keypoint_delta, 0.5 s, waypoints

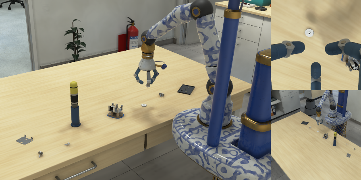R 80 746 1622, 1 100 -1, -79 0 -61, 36, tips 0 -28 137, 22 12 134, -22 12 134. Base. Camera 884, 1 43 90, 100 -3 0

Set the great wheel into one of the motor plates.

R493571520486499492511499512t500507496i492496499m508496499
